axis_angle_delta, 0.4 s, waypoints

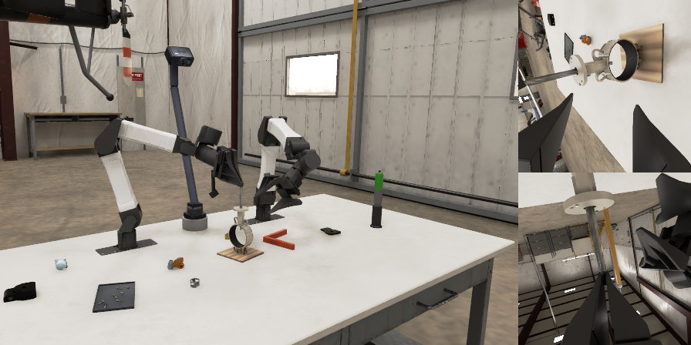R 335 -24 238, 94 24 -24, -25 97 0, 5. L 357 64 166, 5 -80 -60, 20 60 -78, 75. Camera 1438 -815 511, -77 61 -17, 62 79 2

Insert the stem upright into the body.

right position: 0.0 0.0 -4.0; rotation: -0.83 0.55 -0.06 0.3; gripper: 0.0
left position: 0.0 0.0 0.0; rotation: -0.52 -0.59 0.62 0.3
